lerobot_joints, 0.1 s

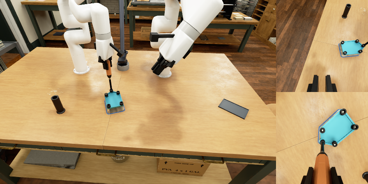R joints 20 -10 24 125 5 64 -27, 356 -26 999, 0 0 -100, 93 -37 0, 27. L joints -9 0 5 103 36 73 -89, 574 239 1120, 15 -56 -82, -97 -26 0, 11. Camera 1093 190 1427, -76 -5 -64, -7 100 1
{"right_j1.pos": 20.0, "right_j2.pos": -9.9, "right_j3.pos": 24.3, "right_j4.pos": 124.7, "right_j5.pos": 4.6, "right_j6.pos": 64.4, "right_j7.pos": -26.6, "right_grip.pos": 30, "left_j1.pos": -8.8, "left_j2.pos": 0.1, "left_j3.pos": 4.9, "left_j4.pos": 102.7, "left_j5.pos": 36.3, "left_j6.pos": 73.2, "left_j7.pos": -88.7, "left_grip.pos": 13}

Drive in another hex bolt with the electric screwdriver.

{"right_j1.pos": 20.0, "right_j2.pos": -10.0, "right_j3.pos": 24.3, "right_j4.pos": 125.0, "right_j5.pos": 4.6, "right_j6.pos": 64.3, "right_j7.pos": -26.7, "right_grip.pos": 0, "left_j1.pos": -8.8, "left_j2.pos": 0.1, "left_j3.pos": 4.9, "left_j4.pos": 102.7, "left_j5.pos": 36.3, "left_j6.pos": 73.2, "left_j7.pos": -88.7, "left_grip.pos": 13}
